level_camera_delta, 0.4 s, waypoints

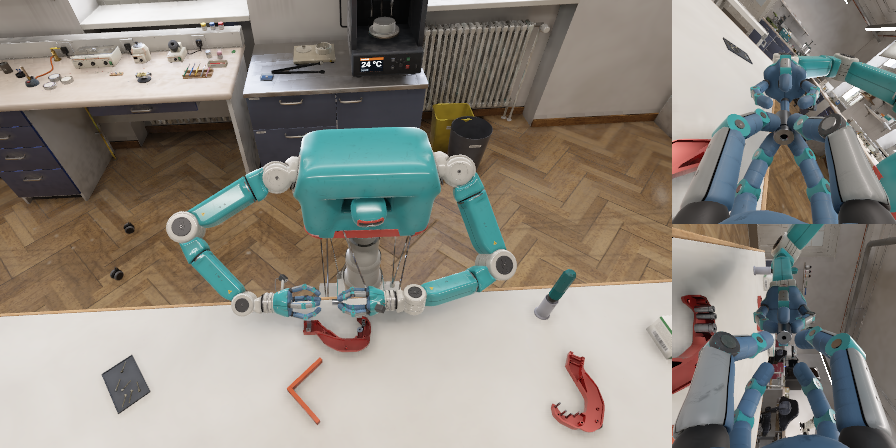R -94 1009 598, 100 0 1, 1 -71 -71, 30, tips 0 -22 123, 22 0 124, 0 22 123, -23 0 124. L -20 1010 596, -100 0 -1, 0 -100 0, 12, tips 0 14 123, 14 0 122, 0 -12 123, -12 0 124. Base. Camera 1930, -3 74 67, 100 4 0

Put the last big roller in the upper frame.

R482493500500500506500t500500500i501500500m500500500r500500500 L515502502497500497488t500488493i485502492m499516491r518502489 B500500500
